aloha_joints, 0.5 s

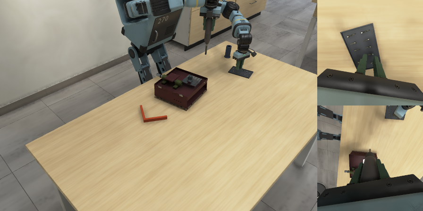R joints 130 18 -91 92 109 -94 136, 461 -41 1131, 1 0 -100, 87 49 0, 36. L joints 90 31 -88 72 -105 77 27, 569 218 805, 0 0 -100, -26 -96 0, 19. Torso joints 458. Base. Camera 1332 -1324 1768, -55 55 -62, 71 70 0
[1.564, 0.537, -1.533, 1.252, -1.825, 1.339, 0.472, 0.18, 2.268, 0.320, -1.586, 1.614, 1.899, -1.649, 2.367, 0.33, 0.458, 0.000, 0.000, 0.000]

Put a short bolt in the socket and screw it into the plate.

[1.600, 0.554, -1.575, 1.272, -1.791, 1.326, -0.367, 0.14, 2.269, 0.320, -1.585, 1.613, 1.901, -1.651, 2.367, 0.00, 0.458, 0.000, 0.000, 0.000]
